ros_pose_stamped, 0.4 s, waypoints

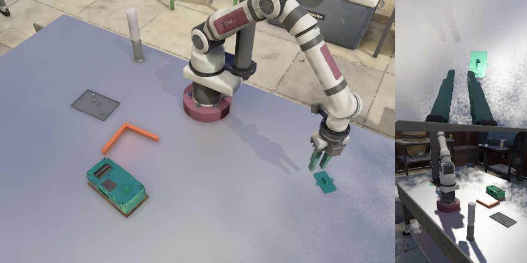R 127 425 95, 0 -1 -100, -68 73 -1, 22. Camera 783 442 936, -54 -34 -77, -52 86 -1
pose: {position: {x: 0.1267, y: 0.4250, z: 0.0950}, orientation: {x: 0.368, y: -0.930, z: 0.006, w: 0.002}}
gripper: {position: 0.0216}

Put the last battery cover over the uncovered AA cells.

pose: {position: {x: 0.1012, y: 0.4592, z: 0.0665}, orientation: {x: 0.403, y: -0.915, z: -0.002, w: 0.000}}
